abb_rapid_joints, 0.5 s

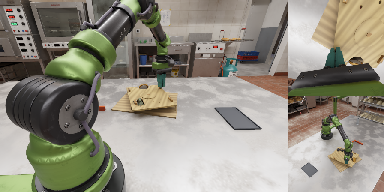R joints 27 52 5 63 -26 77 -74, 504 -234 60, 0 0 -100, -49 87 0, 6. Camera -174 -122 314, 90 -2 -43, -3 -100 -1
MoveAbsJ [27.4,52.3,4.8,62.7,-25.8,76.6,-73.8], vmax, fine, tool0;
g_MoveTo 6.1;

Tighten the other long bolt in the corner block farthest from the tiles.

MoveAbsJ [22.2,52.0,-4.4,63.7,-17.3,75.9,-32.2], vmax, fine, tool0;
g_MoveTo 4.7;
